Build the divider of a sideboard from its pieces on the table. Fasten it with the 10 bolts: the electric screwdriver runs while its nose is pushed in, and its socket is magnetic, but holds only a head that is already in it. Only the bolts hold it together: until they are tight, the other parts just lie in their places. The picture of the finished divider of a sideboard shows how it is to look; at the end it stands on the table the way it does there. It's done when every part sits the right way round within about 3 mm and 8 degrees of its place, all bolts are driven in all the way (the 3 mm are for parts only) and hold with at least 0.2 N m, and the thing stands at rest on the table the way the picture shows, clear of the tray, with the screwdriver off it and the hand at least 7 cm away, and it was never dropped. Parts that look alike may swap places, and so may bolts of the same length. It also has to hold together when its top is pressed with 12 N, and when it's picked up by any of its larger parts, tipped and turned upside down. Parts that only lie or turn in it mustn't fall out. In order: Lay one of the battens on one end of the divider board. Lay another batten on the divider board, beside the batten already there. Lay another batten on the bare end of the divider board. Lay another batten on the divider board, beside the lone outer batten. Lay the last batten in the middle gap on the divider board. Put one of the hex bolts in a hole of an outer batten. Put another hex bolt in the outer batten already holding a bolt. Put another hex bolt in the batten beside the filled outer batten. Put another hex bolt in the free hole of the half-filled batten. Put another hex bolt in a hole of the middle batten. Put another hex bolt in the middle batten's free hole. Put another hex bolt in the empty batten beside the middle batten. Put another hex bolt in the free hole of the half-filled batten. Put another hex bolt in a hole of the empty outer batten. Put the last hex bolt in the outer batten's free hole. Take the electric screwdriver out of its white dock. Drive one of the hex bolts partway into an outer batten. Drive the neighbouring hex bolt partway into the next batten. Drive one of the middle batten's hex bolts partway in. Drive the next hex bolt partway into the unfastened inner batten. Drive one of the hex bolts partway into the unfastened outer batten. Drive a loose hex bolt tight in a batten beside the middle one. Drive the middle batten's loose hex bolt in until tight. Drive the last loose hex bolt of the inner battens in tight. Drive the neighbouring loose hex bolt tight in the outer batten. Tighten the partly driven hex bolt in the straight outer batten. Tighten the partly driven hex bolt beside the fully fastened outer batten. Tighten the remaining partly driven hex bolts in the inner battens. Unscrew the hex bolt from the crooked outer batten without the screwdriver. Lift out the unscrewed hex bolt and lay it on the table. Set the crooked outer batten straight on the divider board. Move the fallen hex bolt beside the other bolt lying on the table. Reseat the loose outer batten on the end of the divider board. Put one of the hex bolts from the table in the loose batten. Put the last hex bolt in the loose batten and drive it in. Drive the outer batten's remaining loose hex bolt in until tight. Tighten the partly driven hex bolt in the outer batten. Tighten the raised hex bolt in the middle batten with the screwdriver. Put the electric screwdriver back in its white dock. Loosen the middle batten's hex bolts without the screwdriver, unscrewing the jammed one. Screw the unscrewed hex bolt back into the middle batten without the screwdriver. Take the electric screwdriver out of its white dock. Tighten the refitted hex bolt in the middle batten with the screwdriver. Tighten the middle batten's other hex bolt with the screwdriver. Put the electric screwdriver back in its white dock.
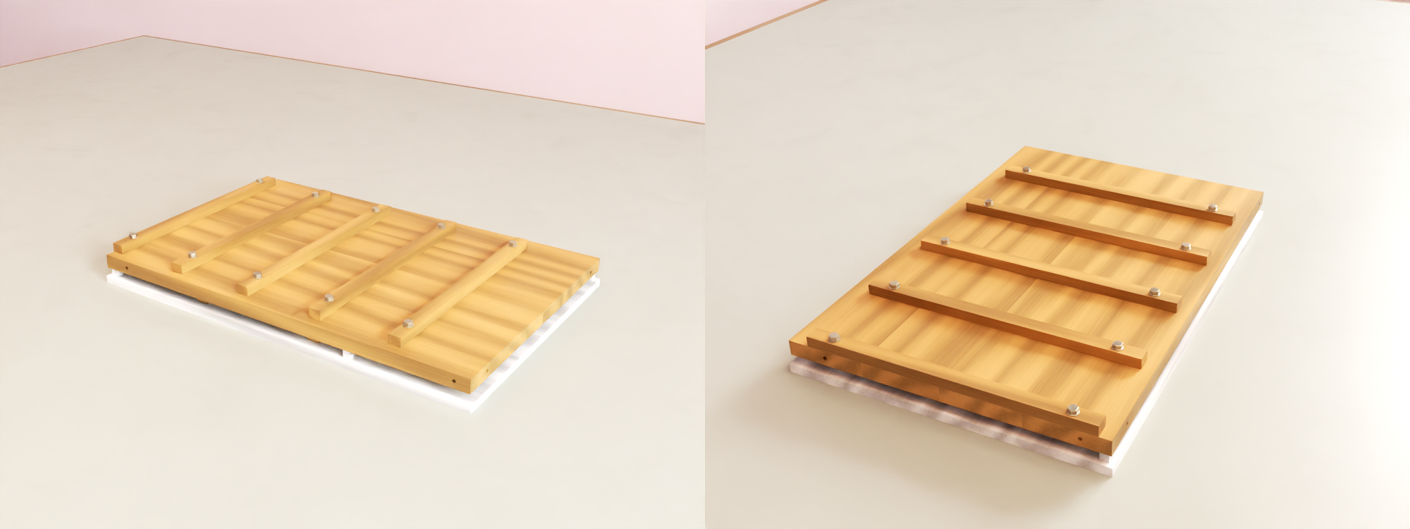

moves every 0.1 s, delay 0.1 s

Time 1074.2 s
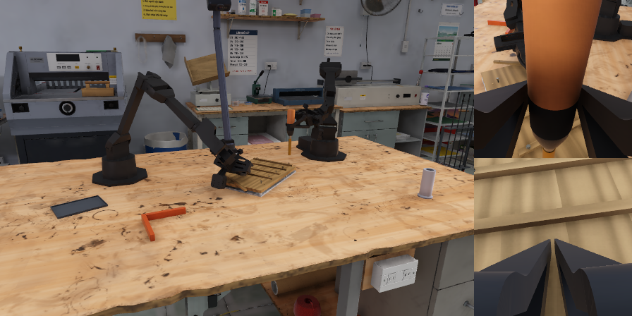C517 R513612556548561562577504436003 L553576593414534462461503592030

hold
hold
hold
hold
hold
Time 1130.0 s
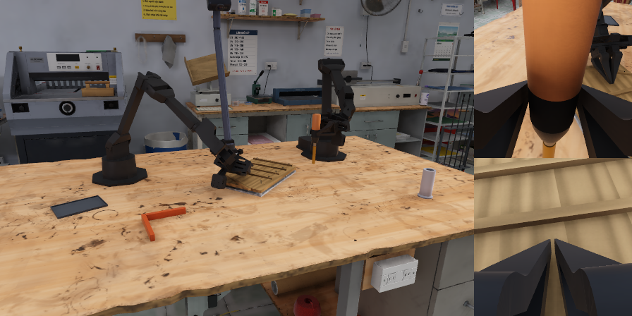C517 R513612555549561562577504436003 L576576562425536445442503581030

L557491510497486500500
L542491507497489500500
L526491505497493500500
L512491503
hold
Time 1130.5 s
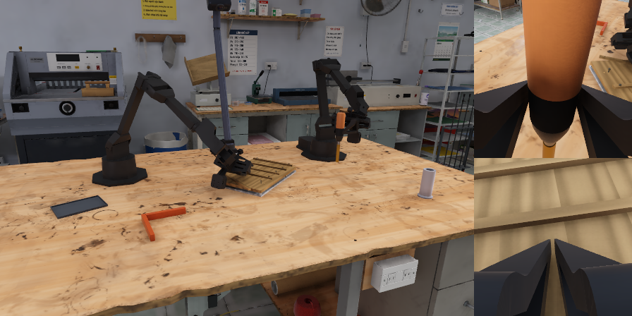C517 R513612555549561562577504436003 L595576564435536433429503570030

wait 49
R498501500499499500500
R502488499499500498500
R505478499499500496500
R504471499
R504463499499500496500
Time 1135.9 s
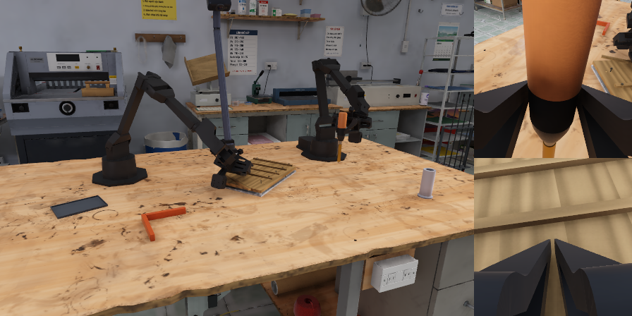C517 R513612555549561562576505436003 L596576565435536433429503570030

R505455499499500497500
R505457499501502501500
R506468498505506508500
R506478498508511515505
R507484497510515520500
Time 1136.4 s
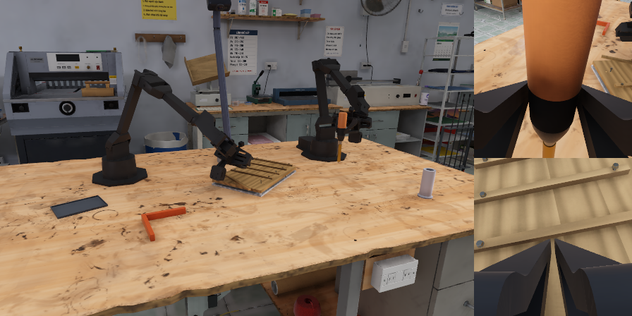C517 R513604555547562563574512433003 L596576565435536433429503570030

R507488496510517522500
R507492496510518524500
R507493496509518524503
R507493496509519525500
R508493496508520525500
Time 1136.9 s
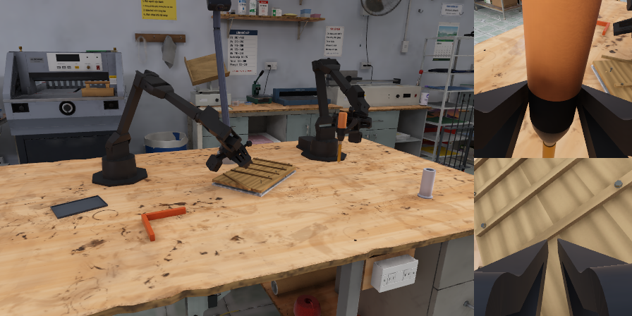C517 R514602554541567562544545422007 L596576565435536433429503570030

R508494496507521525500
R508494495506522524503
R507494495505522524500
R507493495505523524500
R507493495504524524500
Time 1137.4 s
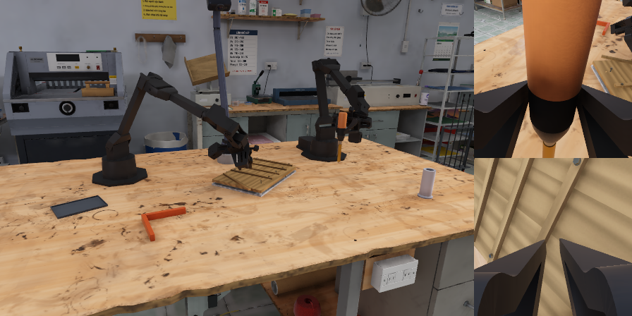C517 R516602551531575558491563423010 L596576565435536433429503570030

R507493495503525523503
R507493496502525523500
R507493496502526522500
R507493496501527522500
R507493495500528521500
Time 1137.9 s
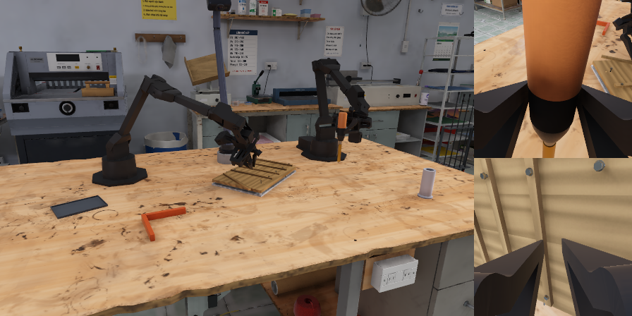C517 R517602550524582553446556437013 L596576565435536433429503570030

R507493494499529521500
R507493494499529520503
R507494494498530519500
R507494494498531519500
R507494495497532518500
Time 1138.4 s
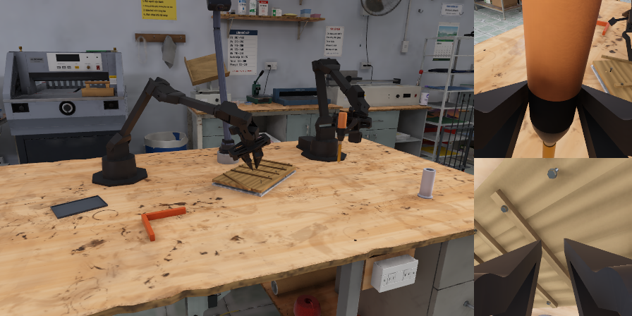C517 R519603547517588544410532470016 L596576565435536433429503570030

R507493495497532517500
R507493495496532516500
R507493494495533516504
R507493494494535515500
R507492494494535514500
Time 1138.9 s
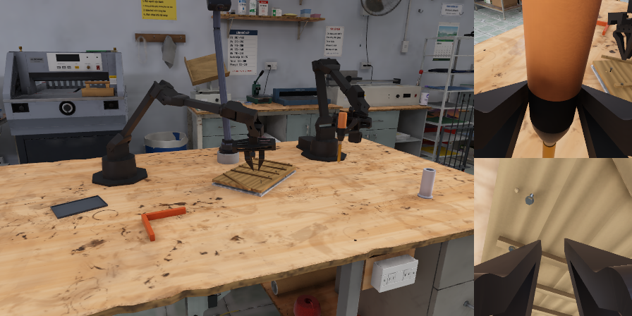C517 R521603545510594533403502522020 L596576565435536433429503570030

R508492494493536513500
R507493494493536512500
R507493494493537511500
R507493494492537510503
R507492493492538509500
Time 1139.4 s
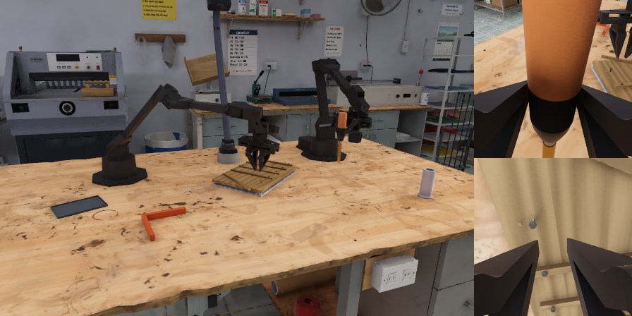C517 R522604542504597522426488566020 L596576565435536433429503570030

R507492494491537507504
R507492494491536506500
R506492495492530504500
R505492497494521502500
R504492498496512500500
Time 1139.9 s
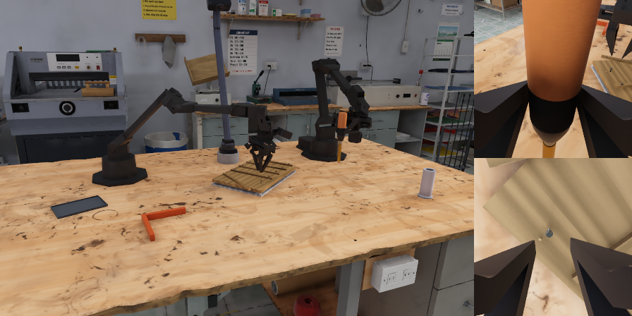C517 R524604540500599510472490595024 L596576565435536433429503570030

hold
hold
hold
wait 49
R502495501
R502498501500500499496
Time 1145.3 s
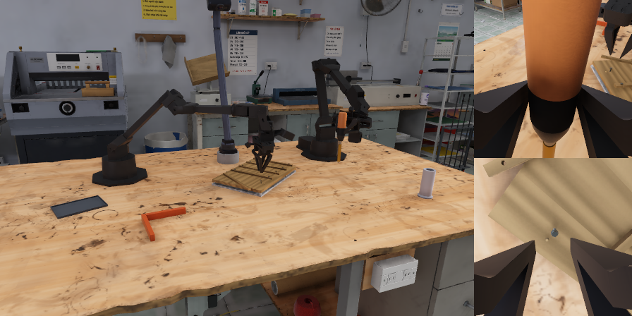C517 R524604539499600507482493598024 L596576565435536433429503570030

R502502501
R502507502500500499494
R502510502
R502511502
R502510503
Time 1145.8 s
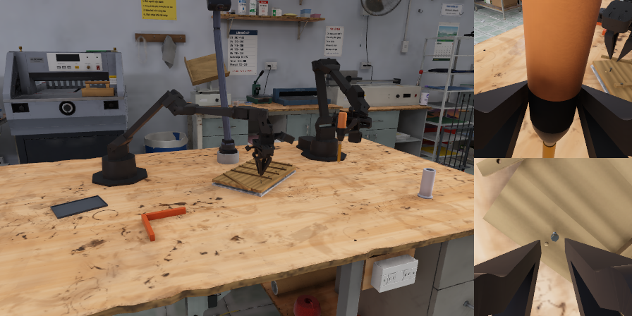C517 R524607539499600507482493598017 L596576565435536433429503570030

R502507503
R502505503
R502503502
R503502502
R503501501
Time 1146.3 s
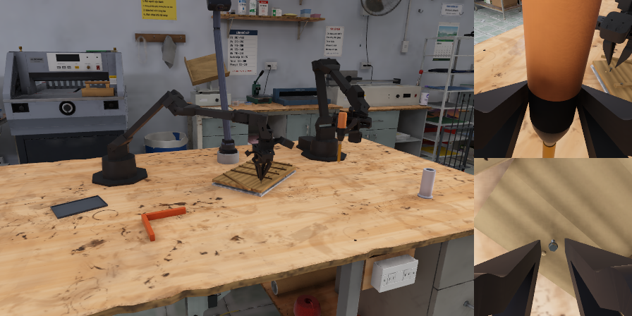C517 R524612540499600507482493598017 L596576565435536433429503570030

R503501501
R502500501
R502499502
R502496501
R503490500500500497500
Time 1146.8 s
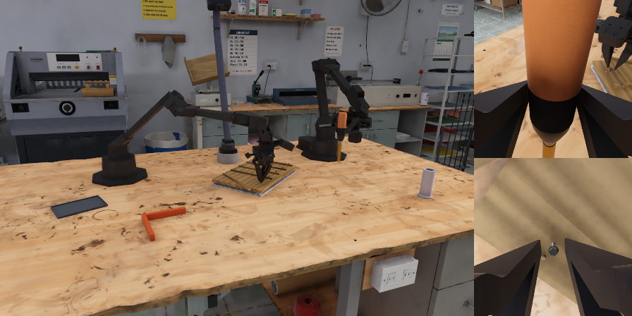C517 R524613540499600507483493598017 L596576565435536433429503570030

R503487499
hold
R503486499499500497500
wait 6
R503486499499500497483
hold
hold
hold
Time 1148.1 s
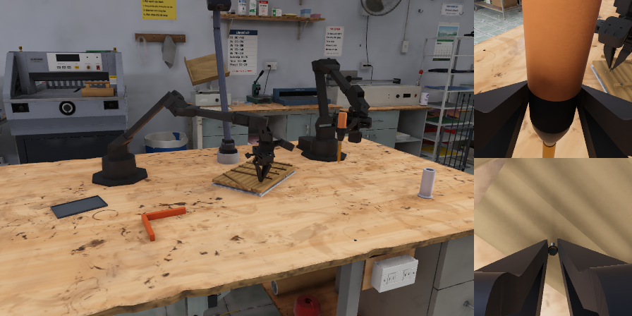C517 R524613540499600508483492598006 L596576565435536433429503570030

hold
R503486499499494496500
R503486499499486496500
R503486499499472495500
R503486499499459494500
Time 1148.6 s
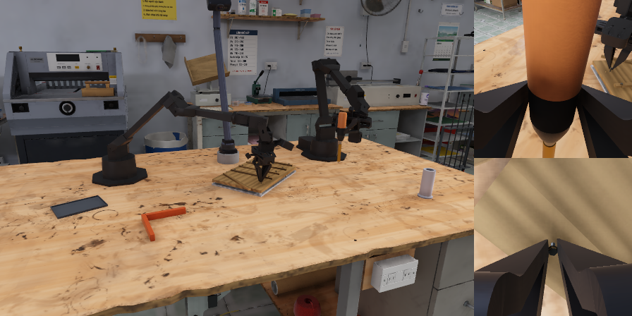C517 R524613540499600507469493595006 L596576565435536433429503570030

R503486499499447493500
R503486499499439493500
R503486498499435492500
R503487498499432492500
R504487498499431492500
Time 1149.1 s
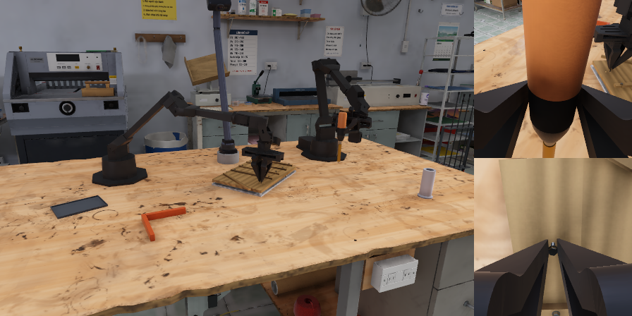C517 R524613540499600508411496545006 L596576565435536433429503570030

R504487498499432492500
R504487498499432492500
R504487498499432491500
R504487498499432491500
R504487498499431491500
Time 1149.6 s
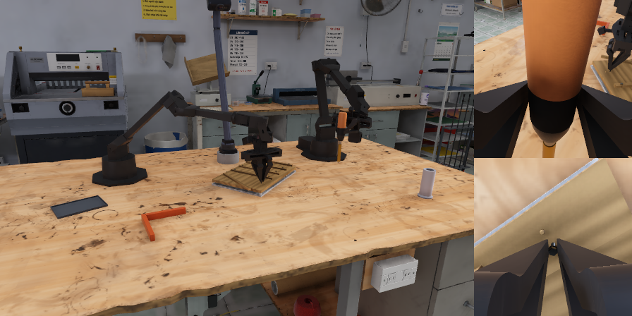C517 R524613540499600508415503448006 L596576565435536433429503570030

R504487498499432491500
R505487498499432491500
R505487498499432491500
R504487499499432491500
R504487499499431491500
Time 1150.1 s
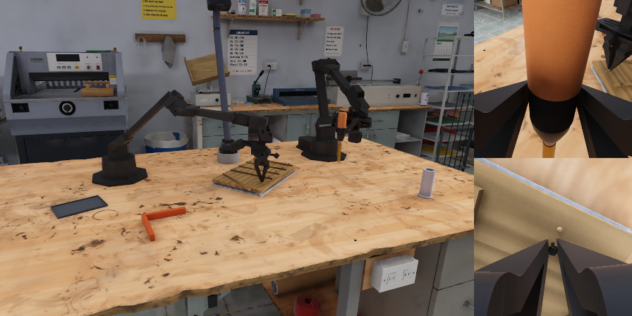C517 R524613540499600508501508400006 L596576565435536433429503570030

R504487499499432491500
R504487499499432491500
R504487499499432491500
R504487499499432491500
R504487499499431492500
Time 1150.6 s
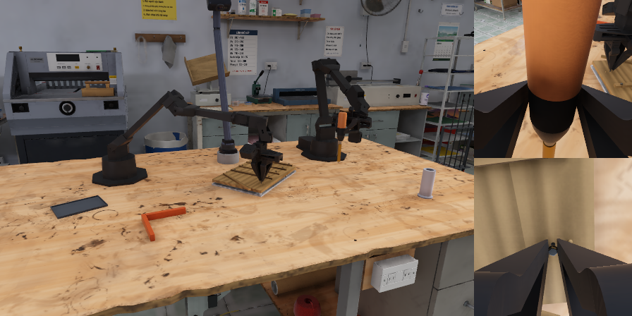C517 R524613539499600508586505449006 L596576565435536433429503570030

R504487500499431492500
R504487500499431492500
R504487500499434492500
R504487500499438493500
R504487500499448493500
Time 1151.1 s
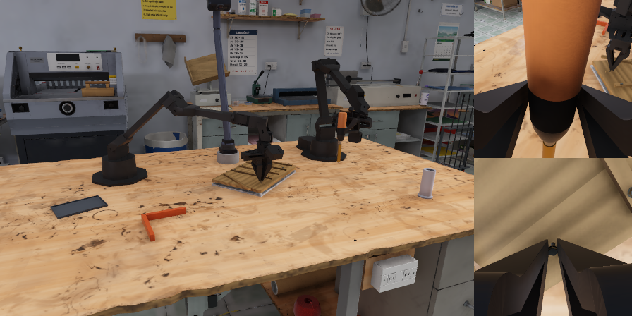C517 R524613539499600508585496553006 L596576565435536433429503570030

R504487500499459494500
R504487499499474495500
R504487499499486496500
hold
hold
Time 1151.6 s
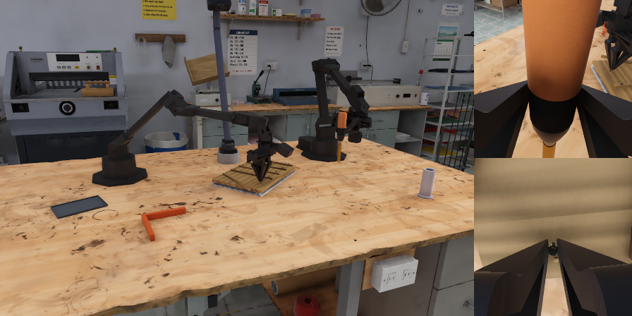C517 R524613540499600508559494581006 L596576565435536433429503570030

hold
hold
hold
hold
hold
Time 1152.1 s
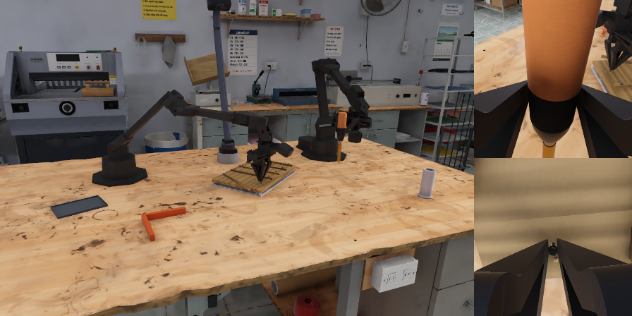C517 R524613539499600508558494581006 L596576565435536433429503570030

hold
hold
hold
hold
hold
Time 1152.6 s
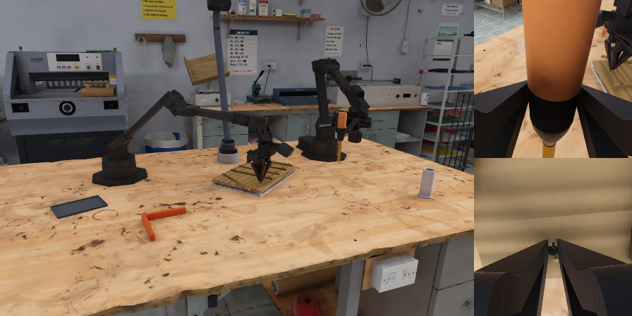C517 R524613539499600508558494581006 L596576565435536433429503570030

hold
hold
hold
hold
hold
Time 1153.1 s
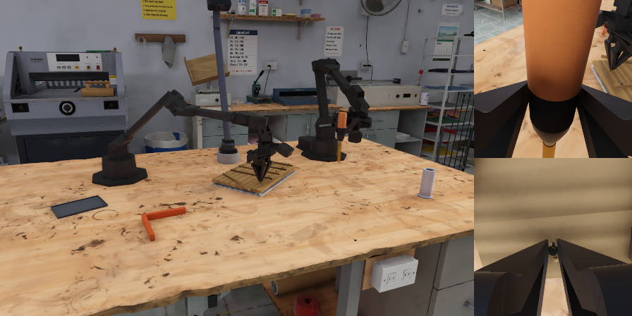C517 R524613539499600508558494581006 L596576565435536433429503570030

hold
hold
hold
hold
hold
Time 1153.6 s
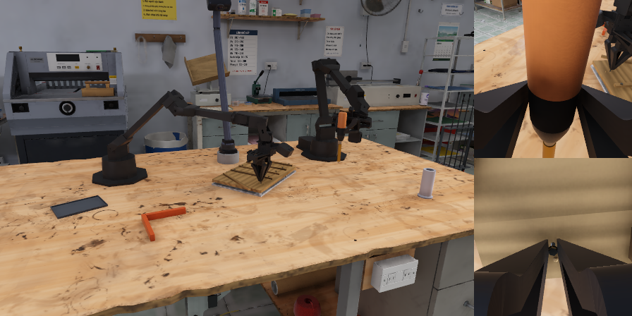C517 R524613539499600508558494581006 L596576565435536433429503570030

hold
hold
hold
hold
hold
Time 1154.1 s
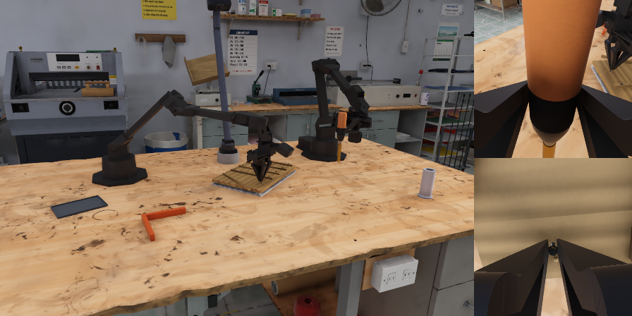C517 R524613539499600508558494581006 L596576565435536433429503570030

hold
hold
hold
hold
hold
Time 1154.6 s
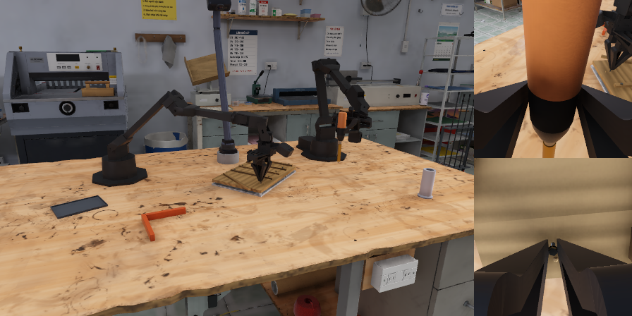C517 R524613539499600508558494581006 L596576565435536433429503570030

hold
hold
hold
hold
hold
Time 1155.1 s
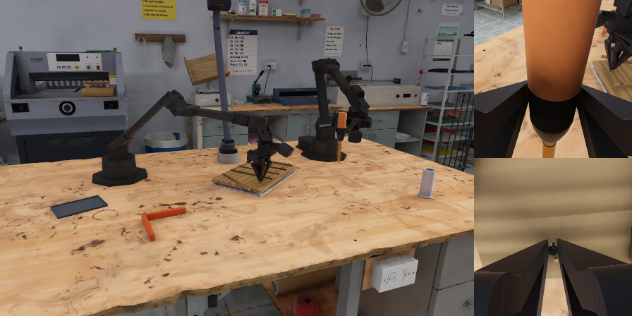C517 R524613539499600508558494581006 L596576565435536433429503570030

hold
hold
hold
hold
hold
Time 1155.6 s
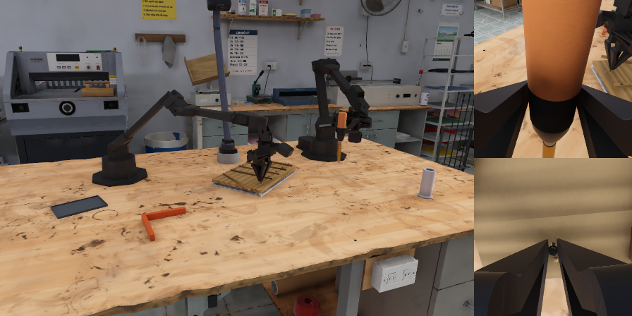C517 R524613539499600508558494581006 L596576565435536433429503570030

hold
hold
hold
hold
hold
